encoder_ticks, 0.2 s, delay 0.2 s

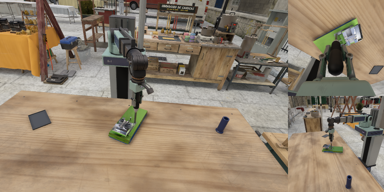R joints -17 93 77 77 0 -92 -27, 641 175 201, 1 0 -100, 69 -73 1, 32. Torso joints 670. Base. Camera 1276 181 686, -82 4 -57, -1 100 8
1858,3102,77,77,2046,1005,1743,32,670,0,0,2048

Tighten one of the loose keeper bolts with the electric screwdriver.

1859,3097,78,78,2047,1010,1742,0,670,0,0,2048
